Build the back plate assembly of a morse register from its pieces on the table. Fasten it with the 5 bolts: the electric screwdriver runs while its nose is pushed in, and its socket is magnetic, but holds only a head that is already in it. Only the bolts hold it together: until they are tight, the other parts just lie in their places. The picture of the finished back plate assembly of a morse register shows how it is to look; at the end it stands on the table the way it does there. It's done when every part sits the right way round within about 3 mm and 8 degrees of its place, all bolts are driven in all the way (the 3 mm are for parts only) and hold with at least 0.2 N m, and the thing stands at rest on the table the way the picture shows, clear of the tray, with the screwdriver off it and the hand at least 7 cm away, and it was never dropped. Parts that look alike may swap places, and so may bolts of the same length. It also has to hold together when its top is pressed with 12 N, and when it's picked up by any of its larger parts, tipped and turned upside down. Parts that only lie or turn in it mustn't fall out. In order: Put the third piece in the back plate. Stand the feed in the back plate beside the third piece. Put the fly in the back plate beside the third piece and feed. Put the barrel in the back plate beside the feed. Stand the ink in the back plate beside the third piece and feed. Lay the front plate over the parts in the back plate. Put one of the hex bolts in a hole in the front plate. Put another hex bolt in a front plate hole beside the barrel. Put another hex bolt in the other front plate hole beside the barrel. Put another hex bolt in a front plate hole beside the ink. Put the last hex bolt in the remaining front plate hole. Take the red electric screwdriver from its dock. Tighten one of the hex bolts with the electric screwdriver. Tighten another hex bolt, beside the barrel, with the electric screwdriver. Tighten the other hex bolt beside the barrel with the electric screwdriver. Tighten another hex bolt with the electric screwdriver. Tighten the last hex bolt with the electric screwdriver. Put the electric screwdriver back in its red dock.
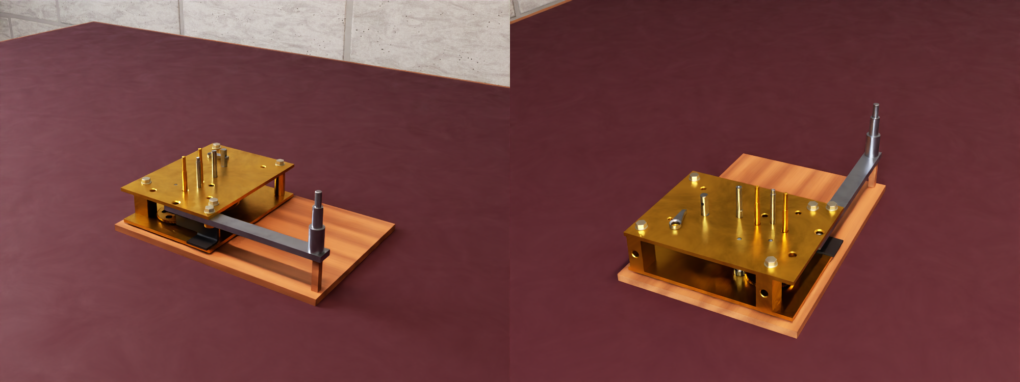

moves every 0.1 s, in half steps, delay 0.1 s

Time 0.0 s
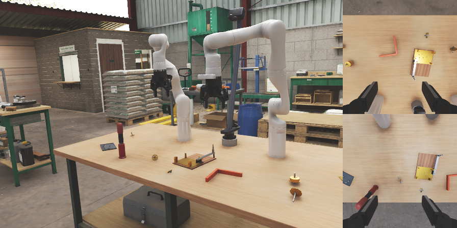C510 R483540641500600500577500436085e483459719 L549551576500600500423500563085e626459592

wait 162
R496504508500506500500
R487512526500520500500
R477522549500538500495
R466532567500556500500
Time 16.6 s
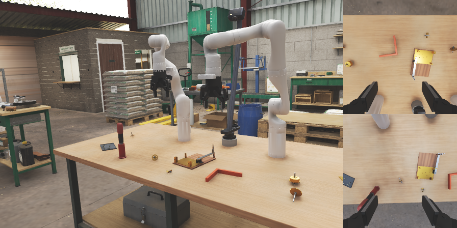C510 R481542644500600500571500429085e488457724 L549551576500600500423500563085e626459592

R459538581500566500492e611478540
R454538587500570500500e636480515
R454536587499572498500
R453538583497572500497
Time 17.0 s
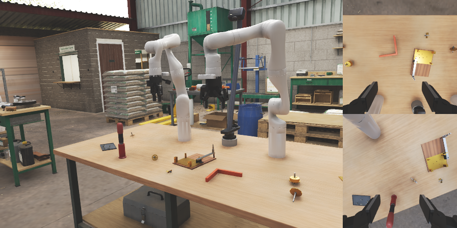C510 R473550661500600501530500405077e513454728 L549551576500600500423500563085e626459592

R453542583500570500493
R457544585500570500500
R457544587500572500500
R454540587501570502497
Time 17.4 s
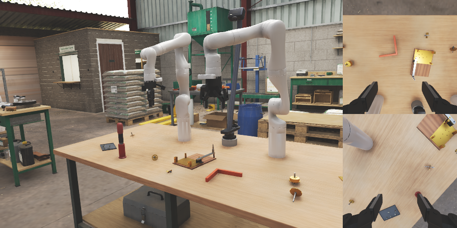C510 R464559679501600500478500402070e522454724 L549551576500600500423500563085e626459592

R450538588501570502494
R452536588501570502500
R454538587500570500497
R452538588500570500500
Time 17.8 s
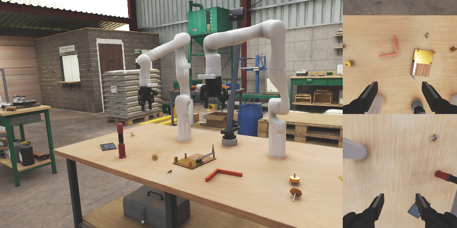C510 R454567697501600500433500426061e517453726 L549551576500600500423500563085e626459592

R451540587501570502497
R453542586501570502500e451504538
R453542586501570502496
R454540587501570502500
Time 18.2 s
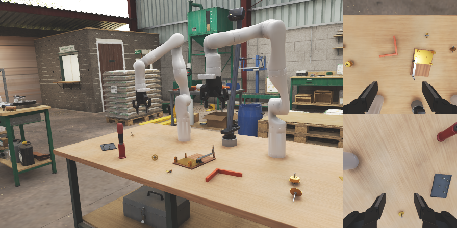C510 R444576715501600499405501470055e506455734 L549551576500600500423500563085e626459592

R453538586501570502497
R452538584501570502500
R452536584501570502497
R452536584501570502500
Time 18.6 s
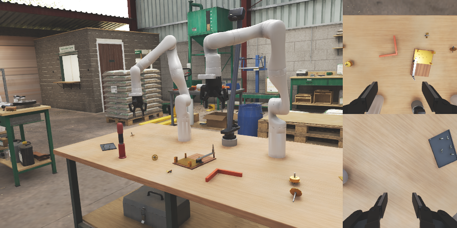C510 R434584733501600499402501521048e494457742 L549551576500600500423500563085e626459592

R451536587501570502496e447522539
R454536587503570500500
R457538587503570500497
R458538586501570502500
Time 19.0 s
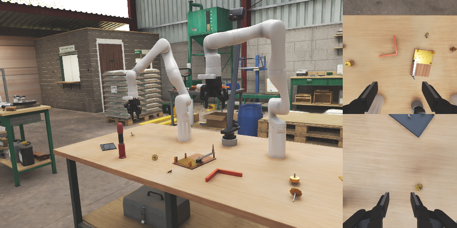C510 R424592752501600500426501567042e483462750 L549551576500600500423500563085e626459592

R462534581501566502500
R465526566501554502500
R473520547501536502500
R486510524501518502500
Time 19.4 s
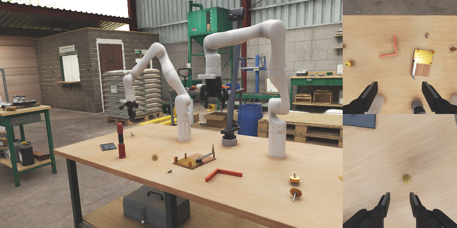C510 R417599767500600499461501592042e474468756 L549551576500600500423500563085e626459592

R495502507501504502503
hold
hold
hold
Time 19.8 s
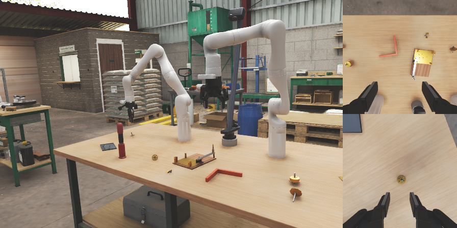C510 R416599769500600500465500594045e474468756 L549551576500600500423500563085e626459592

R499500498500500500495
hold
hold
hold
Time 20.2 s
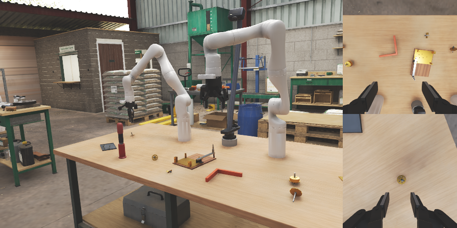C510 R416599769500600500465500594040e474468756 L549551576500600500423500563085e626459592

hold
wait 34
R503502500500500497495
R518514506503502490500
R535530516505506483485
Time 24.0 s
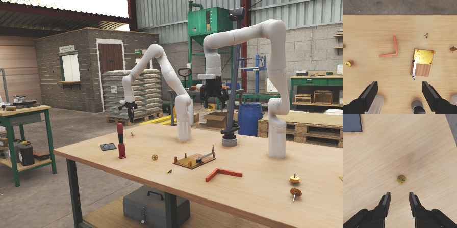C510 R417600770502600500466500594039e472468756 L549551576500600500423500563085e626459592

R555550525509510475500
R565562528511512471500e443534509
R553562519509508475500
R536556510506506485497
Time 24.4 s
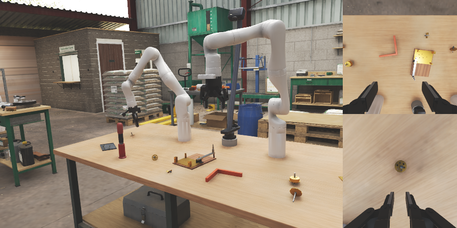C510 R428612775520598505473501596025e463475757 L549551576500600500423500563085e626459592

R518548504
R512544506
R505534503
R504524502
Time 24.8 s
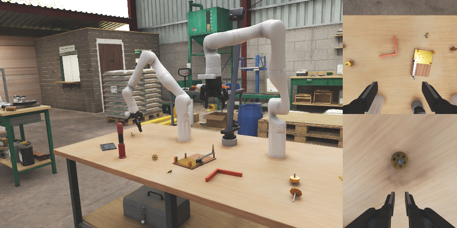C510 R431621775523597506474500597022e457479759 L549551576500600500423500563085e626459592

R503512500
hold
hold
hold
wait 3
